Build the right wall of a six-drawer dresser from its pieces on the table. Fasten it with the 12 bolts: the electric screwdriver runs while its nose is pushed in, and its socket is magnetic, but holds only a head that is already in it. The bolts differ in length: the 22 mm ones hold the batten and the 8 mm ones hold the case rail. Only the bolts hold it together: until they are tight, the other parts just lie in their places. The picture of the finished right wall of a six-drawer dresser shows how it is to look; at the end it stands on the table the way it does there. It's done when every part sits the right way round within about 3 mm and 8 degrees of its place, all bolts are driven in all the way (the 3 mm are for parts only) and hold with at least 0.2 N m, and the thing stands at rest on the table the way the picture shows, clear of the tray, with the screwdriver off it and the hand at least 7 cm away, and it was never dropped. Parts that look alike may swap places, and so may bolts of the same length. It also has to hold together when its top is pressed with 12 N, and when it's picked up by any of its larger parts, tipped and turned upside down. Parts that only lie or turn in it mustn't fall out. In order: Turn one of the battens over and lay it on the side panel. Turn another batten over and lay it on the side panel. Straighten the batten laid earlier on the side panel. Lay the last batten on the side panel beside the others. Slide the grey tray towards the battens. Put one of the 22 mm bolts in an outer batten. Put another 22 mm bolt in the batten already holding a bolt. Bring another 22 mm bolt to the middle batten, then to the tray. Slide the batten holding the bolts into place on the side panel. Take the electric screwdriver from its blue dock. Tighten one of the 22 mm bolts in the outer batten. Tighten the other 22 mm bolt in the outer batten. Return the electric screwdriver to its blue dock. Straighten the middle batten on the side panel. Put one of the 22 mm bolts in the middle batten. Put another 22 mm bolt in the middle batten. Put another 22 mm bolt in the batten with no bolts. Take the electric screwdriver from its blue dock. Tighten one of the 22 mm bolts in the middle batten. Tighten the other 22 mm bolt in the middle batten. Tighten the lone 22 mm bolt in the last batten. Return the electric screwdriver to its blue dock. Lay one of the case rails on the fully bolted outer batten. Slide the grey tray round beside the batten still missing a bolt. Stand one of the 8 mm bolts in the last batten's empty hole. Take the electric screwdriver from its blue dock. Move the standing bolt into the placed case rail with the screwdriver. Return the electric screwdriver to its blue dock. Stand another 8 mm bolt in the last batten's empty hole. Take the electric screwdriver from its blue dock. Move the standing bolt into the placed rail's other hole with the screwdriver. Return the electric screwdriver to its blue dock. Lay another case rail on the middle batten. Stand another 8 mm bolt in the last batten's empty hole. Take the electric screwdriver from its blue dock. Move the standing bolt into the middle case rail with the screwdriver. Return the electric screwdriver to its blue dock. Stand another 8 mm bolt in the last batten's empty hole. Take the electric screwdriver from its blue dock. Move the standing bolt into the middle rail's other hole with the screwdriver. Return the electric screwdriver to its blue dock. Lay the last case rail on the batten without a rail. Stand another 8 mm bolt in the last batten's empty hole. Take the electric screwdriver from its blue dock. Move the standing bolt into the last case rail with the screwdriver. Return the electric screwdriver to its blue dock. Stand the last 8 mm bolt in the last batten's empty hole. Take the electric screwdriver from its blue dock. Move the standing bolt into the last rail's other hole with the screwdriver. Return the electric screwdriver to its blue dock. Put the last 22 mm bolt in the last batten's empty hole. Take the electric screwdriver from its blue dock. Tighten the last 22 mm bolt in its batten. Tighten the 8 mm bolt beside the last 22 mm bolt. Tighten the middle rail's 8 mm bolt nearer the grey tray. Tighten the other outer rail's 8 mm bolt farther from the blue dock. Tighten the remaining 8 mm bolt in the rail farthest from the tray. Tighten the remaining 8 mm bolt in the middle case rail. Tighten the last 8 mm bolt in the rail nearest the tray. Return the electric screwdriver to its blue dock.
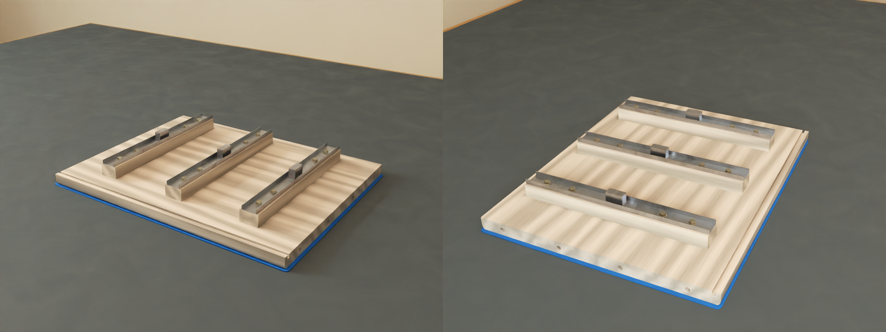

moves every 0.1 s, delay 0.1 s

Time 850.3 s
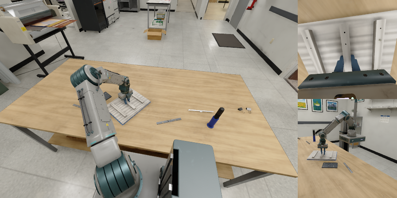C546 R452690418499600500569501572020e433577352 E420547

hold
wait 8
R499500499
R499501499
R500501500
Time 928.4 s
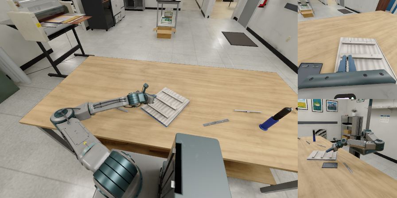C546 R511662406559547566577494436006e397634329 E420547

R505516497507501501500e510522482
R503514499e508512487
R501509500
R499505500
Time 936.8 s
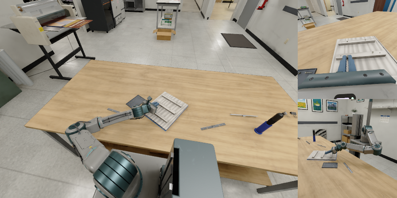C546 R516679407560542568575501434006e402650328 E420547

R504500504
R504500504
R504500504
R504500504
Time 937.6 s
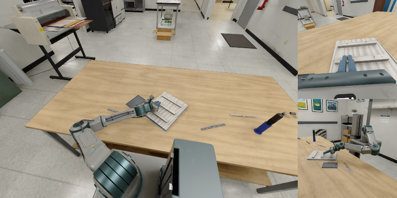C546 R519679410560542568575501433006e405651331 E420547

R504500504
R504501504
hold
R501502501
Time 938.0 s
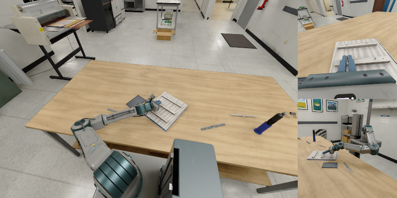C546 R521679412560542567574501433006e407651333 E420547

R500503500
R500504500
R499503500
R499503500
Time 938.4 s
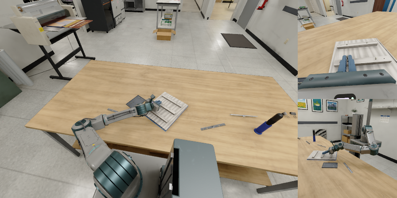C546 R521681412560542568574501433006e407652333 E420547

hold
R500502500
R500502500
hold
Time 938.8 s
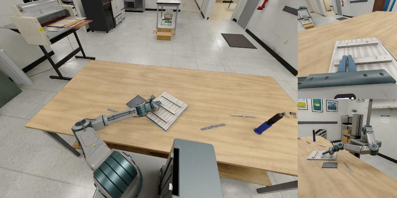C546 R520681413560542568574501433006e407652333 E420547

R500502499
R500503499
R500500500
hold
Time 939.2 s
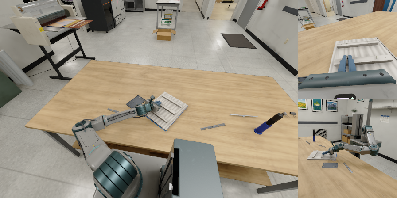C546 R520681413561542568574501433006e407653332 E420547

hold
hold
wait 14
R500499499
hold
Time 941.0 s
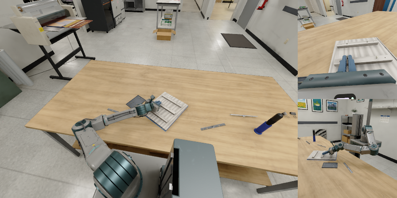C546 R520681413560542568574501433006e407652333 E420547

hold
R501500500
R501501500
hold
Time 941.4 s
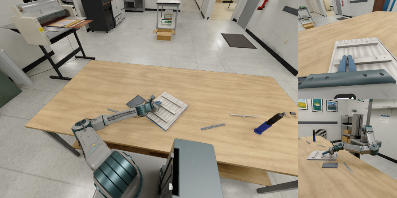C546 R521681412560542568574501433006e407652333 E420547

R500502500
R500502500
R500503500
hold
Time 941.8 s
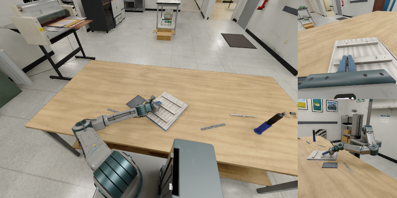C546 R521682412560542568574501433006e407652333 E420547

R500502500
R500502500
R500503500
hold
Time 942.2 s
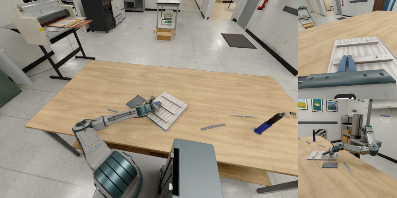C546 R521683412560542568574501433006e407653332 E420547

hold
hold
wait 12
R500500500500500500514
R500500500500500500508
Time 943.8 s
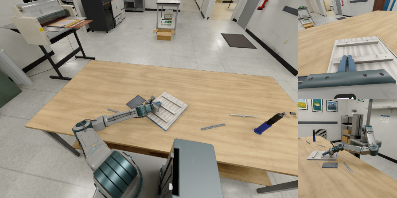C546 R521683412560542568574501433006e407653332 E420547

hold
hold
hold
hold
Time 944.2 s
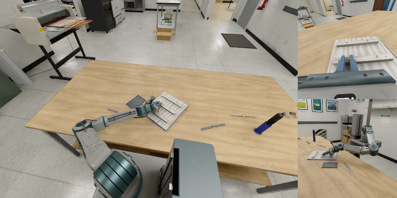C546 R521683412560542568574501433014e407653332 E420547

hold
hold
hold
hold
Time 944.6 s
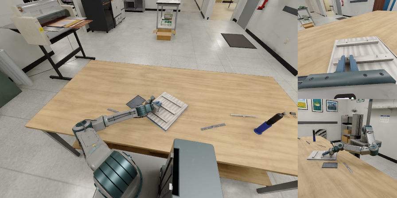C546 R521683412560542568574501433014e407653332 E420547

hold
hold
hold
hold
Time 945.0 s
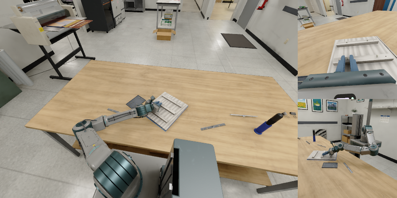C546 R521683412560542568574501433014e407653332 E420547

hold
hold
hold
hold
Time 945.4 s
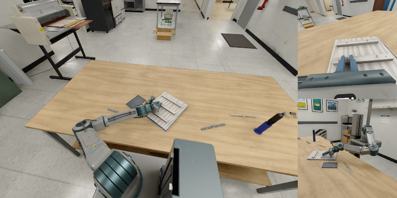C546 R521683412560542568574501433014e407653332 E420547

hold
hold
hold
hold
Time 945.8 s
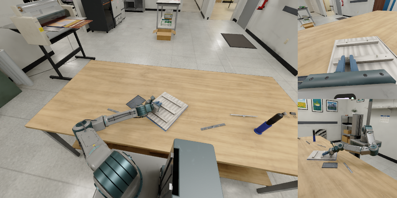C546 R521683412560542568574501433014e407653332 E420547

hold
hold
hold
hold
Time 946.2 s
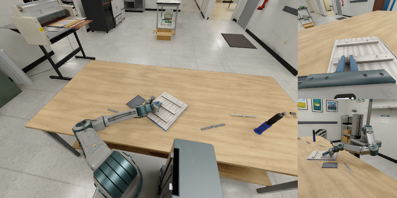C546 R521683412560542568574501433014e407653332 E420547

hold
hold
hold
hold
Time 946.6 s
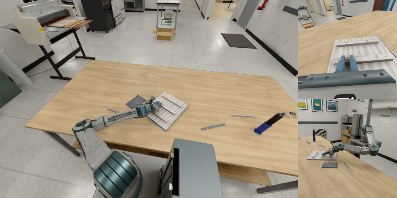C546 R521683412560542568574501433014e407653332 E420547

hold
hold
hold
hold
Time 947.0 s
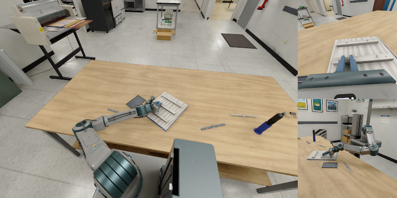C546 R521683412560542568574501433014e407653332 E420547

hold
hold
hold
hold
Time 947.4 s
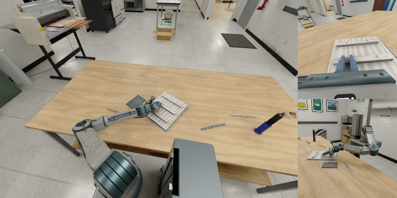C546 R521683412560542568574501433014e407653332 E420547

hold
hold
hold
hold
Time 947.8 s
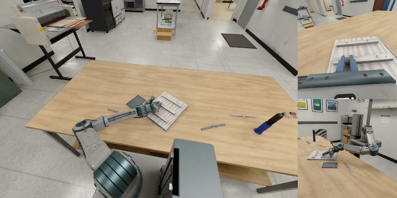C546 R521683412560542568574501433014e407653332 E420547

hold
hold
hold
hold
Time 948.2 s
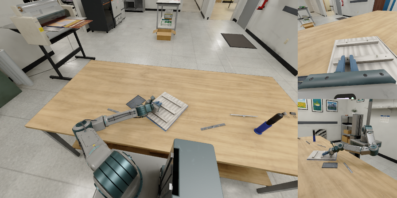C546 R521683412560542568574501433014e407653332 E420547

hold
hold
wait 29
R499499499
R498497498
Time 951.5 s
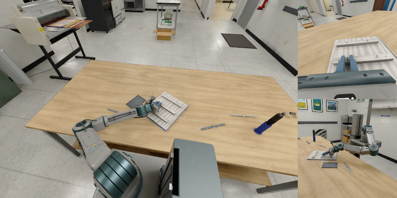C546 R521683412560542568574501433014e407653332 E420547

R497492497
R497487496
R496484498498499500500
R494482501495498499500
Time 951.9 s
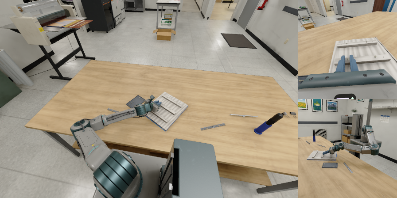C546 R520680411560542568574501433014e406651332 E420547

R490484504489495497500
R484488508482491496500e495471508
R480494511476487495500
R478497513472484494508
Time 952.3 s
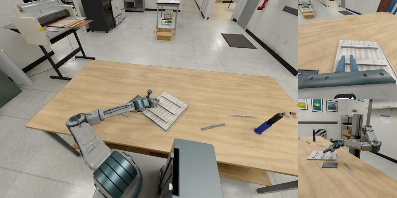C546 R513674414555555563581482445014e404638336 E420547

R476500514471481494500e502472511
R475501515471479495500
R475502515472478496500e507482511
R473501514472477497500
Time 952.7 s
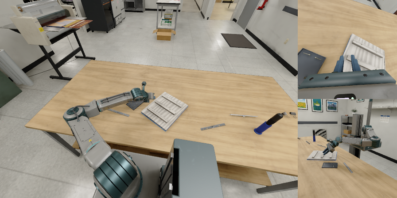C546 R505674419545572553589461476022e404630339 E420547

R473501513473475498500e510485512
R474500513475474499500
R475501513476473501500
R474500513478472502500e516484515
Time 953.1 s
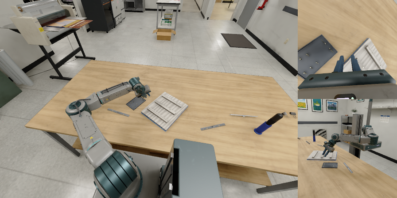C546 R493674425530589535587459529022e410621346 E420547

R475501512480472503500
R476504512482474504500
R481509511486479504500
R486516509490485503500e515504510
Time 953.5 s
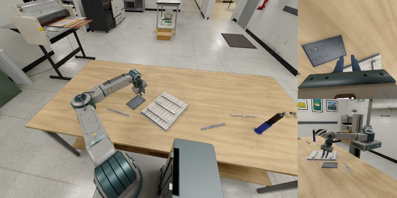C546 R483675430516597519570475567022e417616351 E420547

R492522505494491502500
R496525502
R499522500500499501500
R499514500
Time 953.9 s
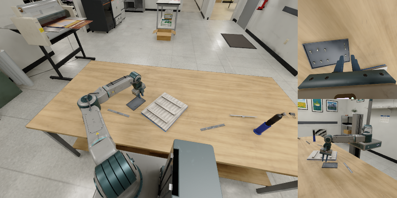C546 R481686431513598515565480573022e419622353 E420547

R500507500
hold
hold
hold
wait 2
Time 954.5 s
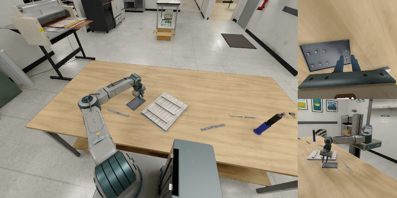C546 R481688431513598516565480573022e420623353 E420547

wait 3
Re501496501
R501500500e502478503
Re505460505
Re509452505
Re514451505
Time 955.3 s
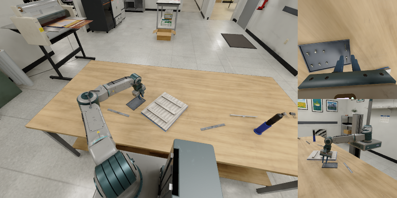C546 R482688431512598516565480573022e420615354 E420547

Re518457504
Re521458504
Re523461504
Re526464504
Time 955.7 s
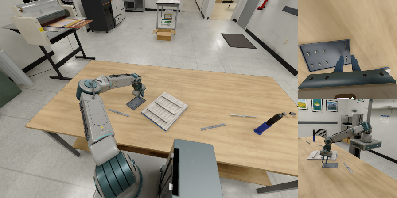C546 R482688431513598516565480573022e427596356 E420547

R500500499499500500500e528469503
Re529473502
Re529476502
Re529478502
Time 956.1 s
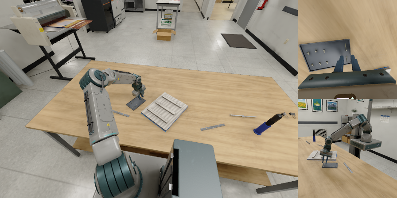C546 R482688431513598515565480574022e438583357 E420547

R500500500e529481502
Re528485501
Re528487500
Re527489500
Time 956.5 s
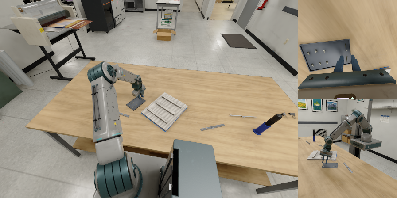C546 R481688431513598515565480574022e452575358 E420547

R500499500e520492500
hold
hold
hold
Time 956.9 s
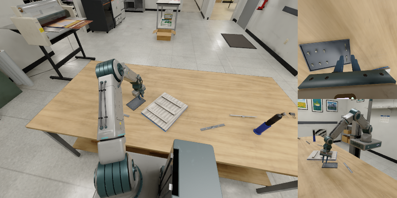C546 R481688431513598515565480574022e457573358 E420547

hold
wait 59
R500500500500500500487
R499501500
R499503499501499500500
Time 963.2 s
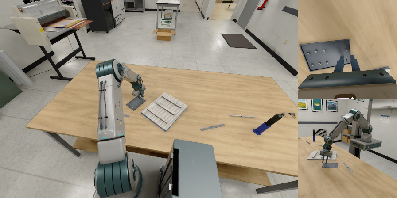C546 R481688431513598515565481574008e457573358 E420547

R499504499501498500500
R500504499
R500504500500499500500
R499504500500499500500
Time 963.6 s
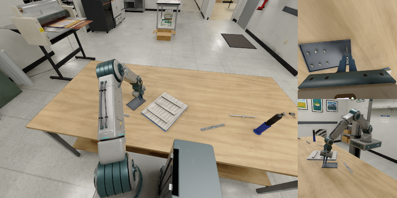C546 R481690431513598516563480575008e458573358 E420547

R500504500
R500504500
R501505500
R501504500
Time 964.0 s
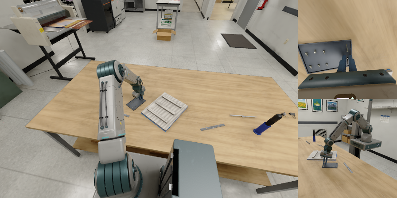C546 R481692431512598516563480575008e458575359 E420547

R501504500
R500502501
R500502501
R500500500
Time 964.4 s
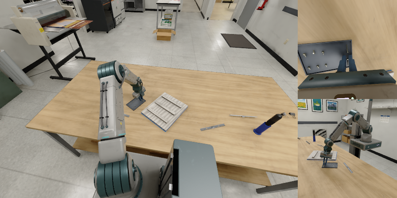C546 R481693431512598516563480575008e458576359 E420547

hold
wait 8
R500500500500500500492
hold
hold
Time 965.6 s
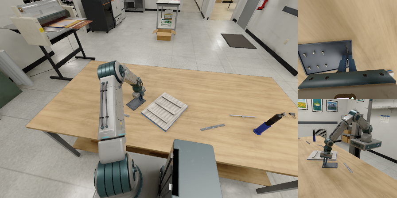C546 R481693431512598516563480575006e458575359 E420547

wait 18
R499499499
hold
R498499498
R499500497
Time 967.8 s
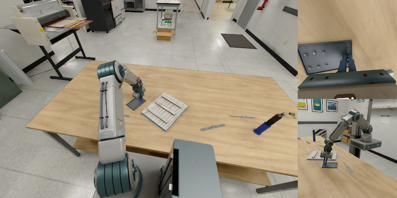C546 R481693431512598516563480575006e458575359 E420547

R499500498
R499500499
hold
hold
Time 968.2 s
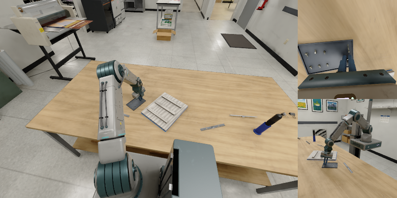C546 R481693430512598516563480575006e457575359 E420547

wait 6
R500500500500499500514
R500500500500499500504
hold
hold
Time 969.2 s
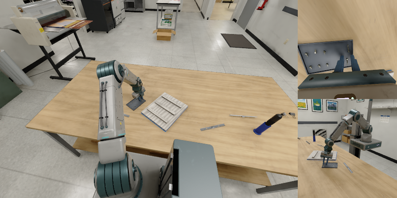C546 R481693430512598516562480576018e457575359 E420547

hold
hold
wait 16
R500498499
R500496499499501499500
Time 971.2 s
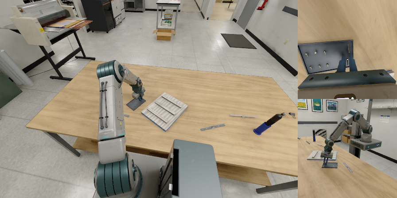C546 R481693430512598516562480576010e458575359 E420547

R501493499494501497500
R502491498487501496512
R504492497481502494500
R505493495477502492500
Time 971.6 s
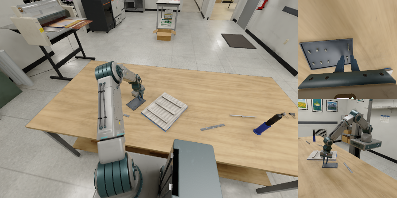C546 R481690429516599504563486577022e455577359 E420547

R503495495480502492500
R502497497485501494500
R501498498492501497500
hold
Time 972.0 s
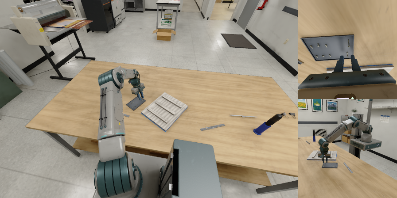C546 R483688428526594479564500577022e454591364 E420547

hold
hold
hold
R500500500
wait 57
R500500500500500500488
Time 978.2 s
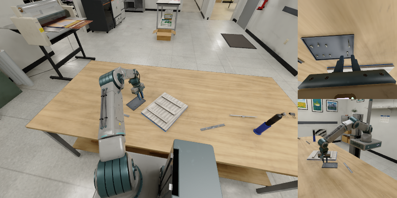C546 R483688428526594478564500577022e454591364 E420547

R501502500
R501504500499500500500
R501505501
R500505501
